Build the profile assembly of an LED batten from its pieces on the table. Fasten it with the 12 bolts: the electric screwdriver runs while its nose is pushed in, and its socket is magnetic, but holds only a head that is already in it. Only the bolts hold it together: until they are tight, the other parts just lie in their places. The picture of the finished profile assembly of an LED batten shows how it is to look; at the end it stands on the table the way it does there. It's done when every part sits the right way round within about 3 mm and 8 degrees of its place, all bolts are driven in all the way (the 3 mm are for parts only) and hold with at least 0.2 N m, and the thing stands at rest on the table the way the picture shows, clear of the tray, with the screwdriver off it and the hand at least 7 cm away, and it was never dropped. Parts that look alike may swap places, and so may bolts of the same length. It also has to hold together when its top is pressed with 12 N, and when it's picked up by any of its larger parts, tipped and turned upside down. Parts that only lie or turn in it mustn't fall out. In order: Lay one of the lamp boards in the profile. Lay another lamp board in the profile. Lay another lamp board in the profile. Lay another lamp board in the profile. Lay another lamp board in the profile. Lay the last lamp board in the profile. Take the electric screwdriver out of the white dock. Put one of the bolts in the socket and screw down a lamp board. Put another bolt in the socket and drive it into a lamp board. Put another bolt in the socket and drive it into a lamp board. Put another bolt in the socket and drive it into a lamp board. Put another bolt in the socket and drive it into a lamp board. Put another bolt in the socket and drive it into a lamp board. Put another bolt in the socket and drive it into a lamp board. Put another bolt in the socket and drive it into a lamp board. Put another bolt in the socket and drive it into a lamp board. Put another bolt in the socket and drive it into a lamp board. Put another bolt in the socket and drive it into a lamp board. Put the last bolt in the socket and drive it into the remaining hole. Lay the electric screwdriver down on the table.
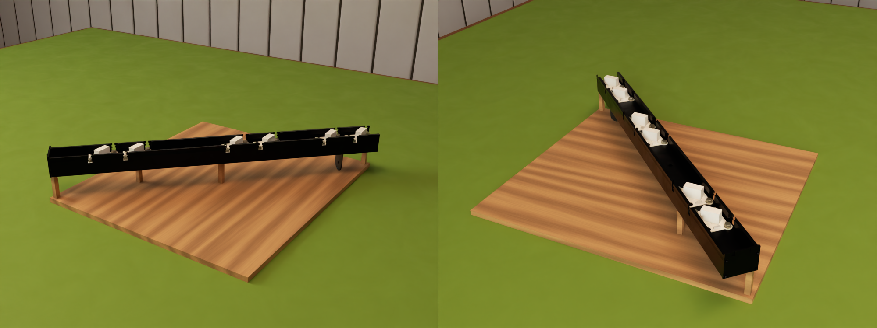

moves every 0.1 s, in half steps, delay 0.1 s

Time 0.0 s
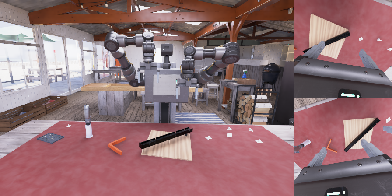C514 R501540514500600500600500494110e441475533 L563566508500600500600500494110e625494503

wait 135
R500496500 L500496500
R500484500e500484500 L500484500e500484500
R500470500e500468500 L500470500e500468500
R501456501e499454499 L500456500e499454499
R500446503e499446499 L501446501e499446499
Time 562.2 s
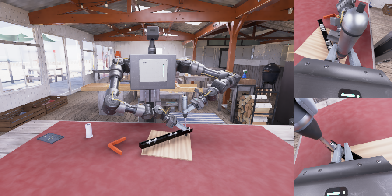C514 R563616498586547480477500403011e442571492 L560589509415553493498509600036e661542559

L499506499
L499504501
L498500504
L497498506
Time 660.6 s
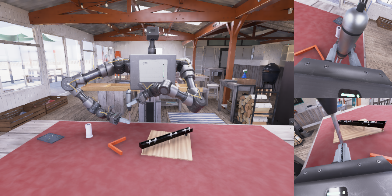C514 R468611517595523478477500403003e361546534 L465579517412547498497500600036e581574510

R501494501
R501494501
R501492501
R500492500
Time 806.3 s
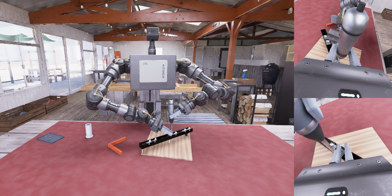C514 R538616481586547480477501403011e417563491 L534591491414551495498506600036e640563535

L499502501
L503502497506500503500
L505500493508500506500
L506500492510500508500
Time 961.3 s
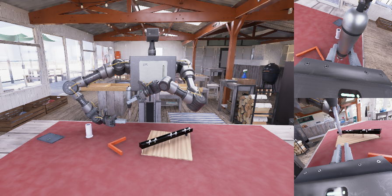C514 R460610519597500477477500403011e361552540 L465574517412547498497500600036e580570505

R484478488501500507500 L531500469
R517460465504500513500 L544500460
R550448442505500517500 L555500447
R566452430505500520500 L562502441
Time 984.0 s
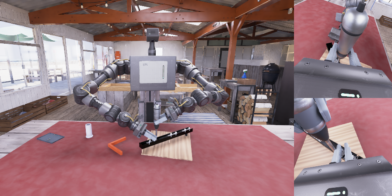C514 R512616465586547480477500403011e398556496 L510592473412547498497500600036e619564514

L501482499
L501478499
R497512503
L500494500
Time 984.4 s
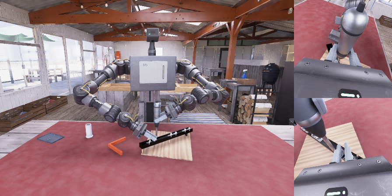C514 R512616465586547480477500403011e397556496 L510589473412547498497500600036e619562513

hold
hold
hold
hold
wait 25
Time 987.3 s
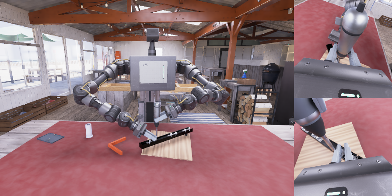C514 R512616465586547480477500403011e397556496 L510589473412547498497500600036e619562513

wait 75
R493504501
R483486505
R469466507506502503500
R451452509514508501500
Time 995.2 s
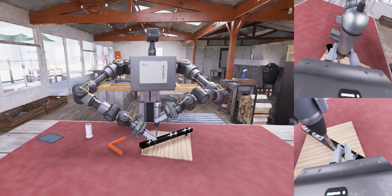C514 R509613465585548480476501403011e394553496 L510589472412547498497499600036e619562513

R436460512528516501500
R427480512544526501500
R423496510554532500500
R422506512557536500500 L500500500
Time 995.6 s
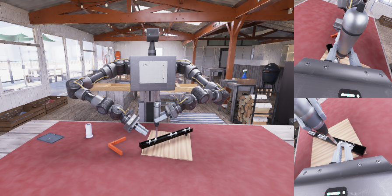C514 R495608468582554480461526411011e383546502 L510589472412547498497500600036e619562513

R420506510556538503500
R419506512556538503500
R420506510554540503500e460468531
R420508510554542503500
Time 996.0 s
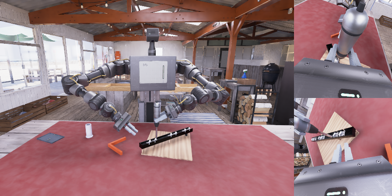C514 R479609470576563481441555441011e374541509 L510589472412547498497500600036e619562513

R422508509552542501500
R420508510552544501500
R420510510551546503500
R422508512549546504500
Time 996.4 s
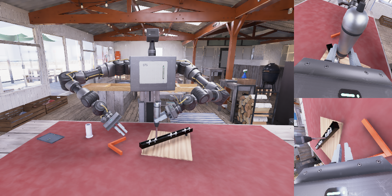C514 R463611472570570483428568484011e367536516 L510589472412547498497500600036e619563513

R420508510548548505500
R422508509547548504500
R419508509547550504500
R417508510545552505500
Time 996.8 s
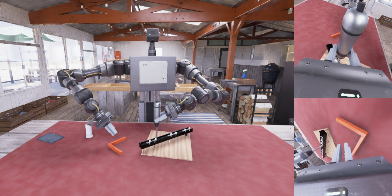C514 R447613474563577485430564531011e362532524 L510589472412547498497500600036e619563513

R419508512544552506497
R420508513542552505500e484478528
R422506512539552505509
R419508512541556506500
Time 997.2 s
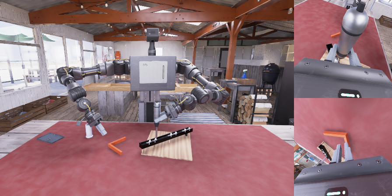C514 R430614476555583487447547571011e358528530 L510589472412547498497500600036e619562513

R420508513538556506500
R419508512536558507500
R420506510535558506500
R420506510534558507497
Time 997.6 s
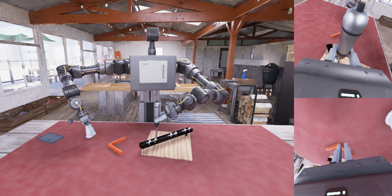C514 R414615478546588489479523595010e356526536 L510589472412547498497500600036e619562513

R420506510532558509500
R420508510531560510500
R419508512529560509500
R417506513528562507506
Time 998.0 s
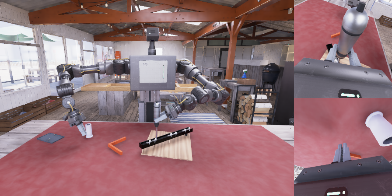C514 R398617480537592491519502598003e355525539 L510589472412547498497500600036e619562513

R417504513526562508500
R419506512525562510497
R419506509524562511500
R417506510521564511500
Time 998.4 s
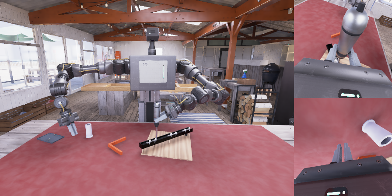C514 R382618483528596494559488580003e354524542 L510589472412547498497500600036e619562513

R419506512521564511506
R419506512518564511500
R419506509516566512506
R420506510516566512500
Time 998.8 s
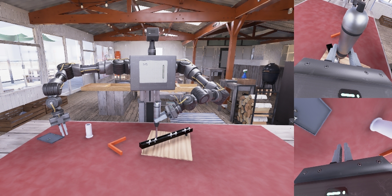C514 R365619485519598496589485544009e353523543 L510589472412547498497500600036e619562513

R420506510514564512500
R419504512512566513500
R416504511509566513500
R419504512509566513500
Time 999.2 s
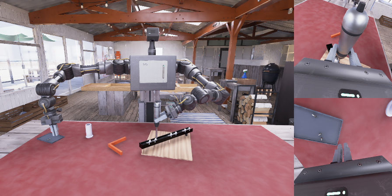C514 R349620487509600498600491498007e354524542 L510589472412547498497500600036e619562513

R423506510506562513500
R434508508505556512500
R450516507504542510500
R473528506
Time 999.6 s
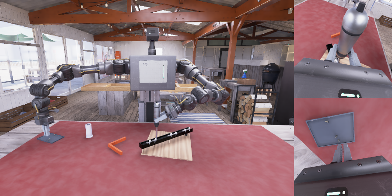C514 R335622489501600500592499461007e354526540 L510589472412547498497500600036e619562513

R489528502500506503500
R499516501
R500504500
hold
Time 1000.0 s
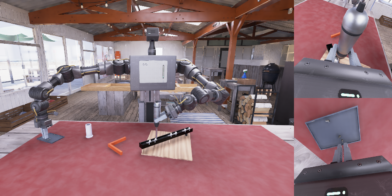C514 R334626489500600500591500458007e355527539 L510589472412547498497500600036e619562513

hold
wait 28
R499500501496500501500
R499502501485500508500
R500504503472500514503
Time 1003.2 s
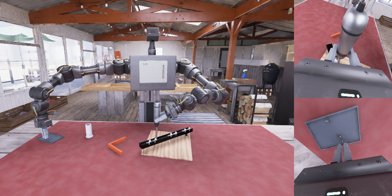C514 R334626489499600498591500458007e354526541 L510589472412547498497499600036e619562513

R501504504464500517500
R503502503461500516500
R503502503461500516500
R503502500462500515500
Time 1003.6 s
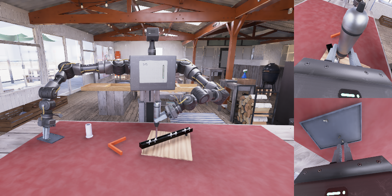C514 R334627489488596476591501458009e351520555 L510589473412547498497500600036e619562513

R501502501464500514500
R500500503473500511500
R501500504484500506500
hold
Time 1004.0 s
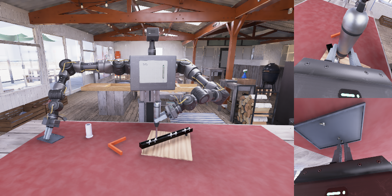C514 R334628490480588457591500458009e350517560 L510589472412547498497500600036e619562513

R500500500
hold
hold
R501498501499500501500
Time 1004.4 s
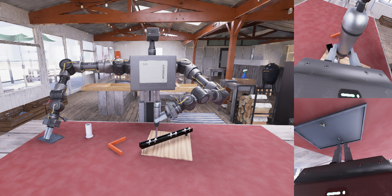C514 R334628490480587455591500458009e350517560 L510589472412547498497500600036e619562513

R501500501
R500502500
R500504500
R500504500
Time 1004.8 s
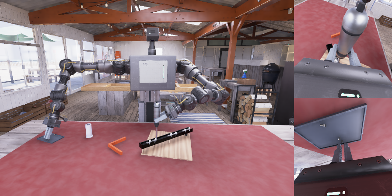C514 R334628490479587455591500458009e350517559 L510589472412547498497500600036e619562513

R501506501
R500506500
R500506500
R500506500
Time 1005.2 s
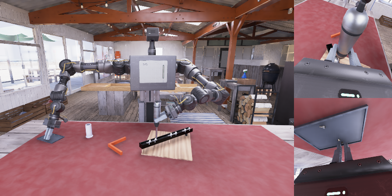C514 R334630489479587455591500458009e350518559 L510589472412547498497500600036e619562513

R500506503
R499504501
hold
R500500500
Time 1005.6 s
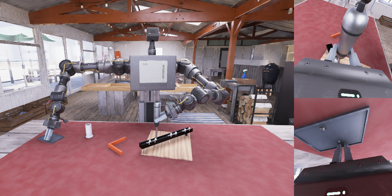C514 R334631490479587455591500458009e350519558 L510589472412547498497500600036e619562513

R501500501500500500497
hold
hold
R500500500
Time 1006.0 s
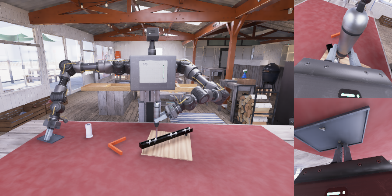C514 R334631490479587455591500458006e350519558 L510589472412547498497500600036e619562513

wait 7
R500498500
R500496500
R503496500
R507496502
R517498504
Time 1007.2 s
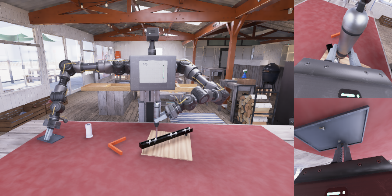C514 R335630490479587455591500458006e350518558 L510589472412547498497500600036e619562513

R522498504
R528498504
R528498504
R525500504
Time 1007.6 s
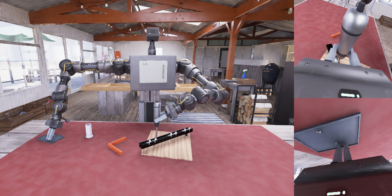C514 R339630490479587455591500458006e350518559 L510589472412547498497500600036e619562513

R518500502
R510502502
R504502502500500500504
R501504501
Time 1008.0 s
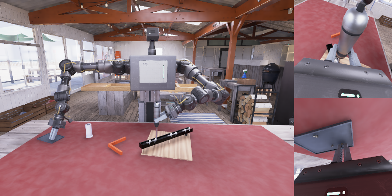C514 R342630491479587455591500458006e350518559 L510589472412547498497500600036e619562513

hold
R500494500
R500484500
R499484499509500495500
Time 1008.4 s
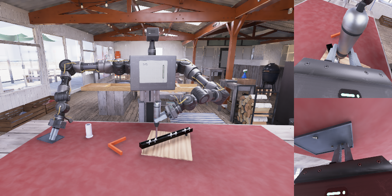C514 R342630491479587455591500458010e350518559 L510589472412547498497500600036e619562513

R499490499523500490500
R499494496532500485500
R499494496535500485500
R499494499535500485500
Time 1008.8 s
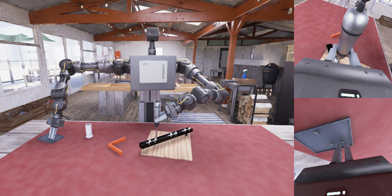C514 R342628490487595471591500458010e350519556 L510589472412547498497500600036e619562513

R500494500536500483497
R499492499536500483509
R499492499535500485500
R501494499526500490504
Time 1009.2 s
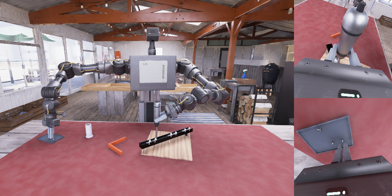C514 R342626490497600491591499458007e353525545 L510589472412547498497500600036e619562513

R503498500514500495500
hold
hold
hold
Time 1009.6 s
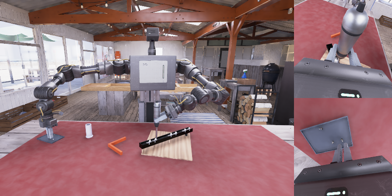C514 R342626490500600500591500458007e354527542 L510589472412547498497500600036e619562513

hold
hold
hold
hold
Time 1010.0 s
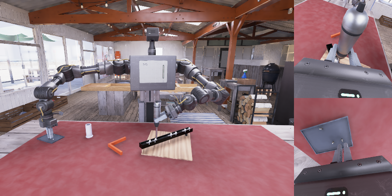C514 R342626489500600500591500458007e354527541 L510589472412547498497500600036e619562513

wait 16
R501504501500498500500
R501508501500496500500
R501510501500494500500
R500508500500494500500
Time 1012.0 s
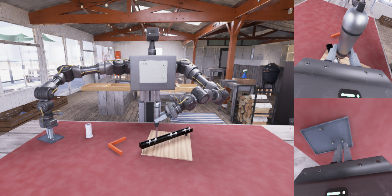C514 R342627490500600500592500460007e354527541 L510589472412547498497500600036e619562513

R500508500
R500508500500496500500
R500508500
R499508501
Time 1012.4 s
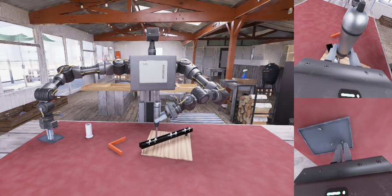C514 R342629490500600500593500463007e355528540 L510589472412547498497500600036e619562513

R499508501
R499508501
R501506501
R501504501
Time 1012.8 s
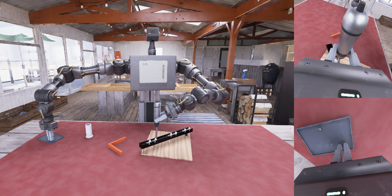C514 R342631490500600501593500463007e355529540 L510589472412547498497500600036e619562513

R500504500
R500504500
R500504500
hold
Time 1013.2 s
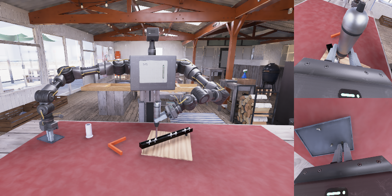C514 R342632490500600501593500463007e355529540 L510589472412547498497500600036e619562513

R500502500
R501504501
R500500500
hold
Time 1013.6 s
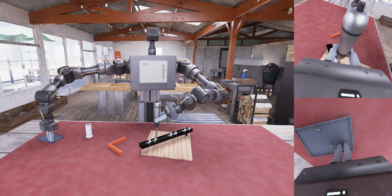C514 R342632490500600500593500463007e355529540 L510589472412547498497500600036e619562513

hold
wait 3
R501500501500500500493
hold
hold
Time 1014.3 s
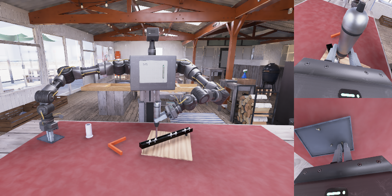C514 R342632490500600500593500463002e355529540 L510589472412547498497500600036e619562513

hold
hold
hold
hold
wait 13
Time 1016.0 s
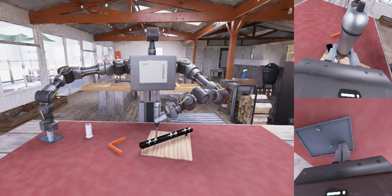C514 R342632490500600500593500463002e355529540 L510589472412547498497500600036e619562513

hold
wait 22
R504496502499494499500 L501496501
R510492505497488497500 L501492501
R518486511497476494500 L500488500
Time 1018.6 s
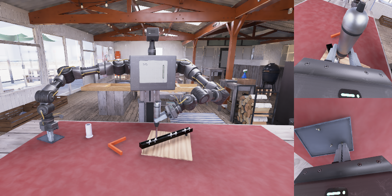C514 R343631490501600500594499467002e355529541 L510589472412547498497499600036e619562513

R526482517498466491500 L500486500
R533476521495454488500 L500484500
R543472526492444485500 L501484501
R548468529490436482500 L500482503
